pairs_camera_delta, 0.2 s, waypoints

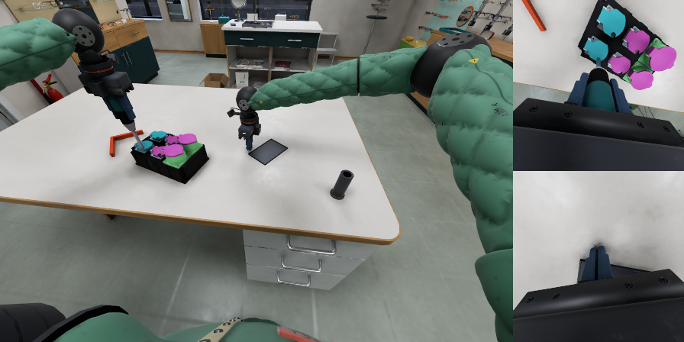R -31 -105 809, -2 69 72, 32 -68 66, 2. L -412 -175 587, -1 70 72, 99 9 -8, 36. Base. Camera 523, 0 -70 -72

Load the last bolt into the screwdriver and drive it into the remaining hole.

R: position x=+0 y=-18 z=-18 rotation rx=+1.9 ry=-4.7 rz=+4.6 grip=+1 | L: position x=+9 y=-25 z=-22 rotation rx=+0.2 ry=+0.0 rz=-0.2 grip=-6 | base forward=+0 left=+0 turn_left=+0.0
